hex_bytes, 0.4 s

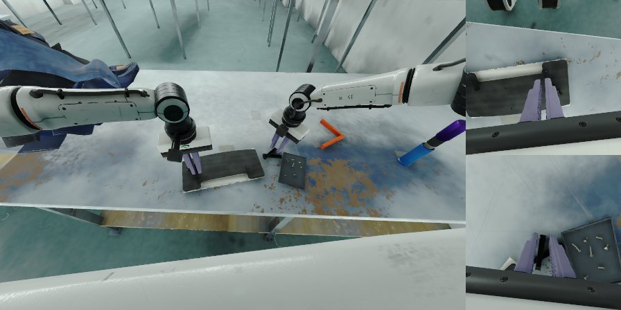R 185 521 416, -6 99 8, 67 10 -73, 24. L -122 447 267, 0 100 1, -98 0 -21, 8. Base. Head -6 54. Camera 541, 0 81 59, 100 0 0

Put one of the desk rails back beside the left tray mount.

80480582C800800800FFF800800800800800800EDF800800800800800
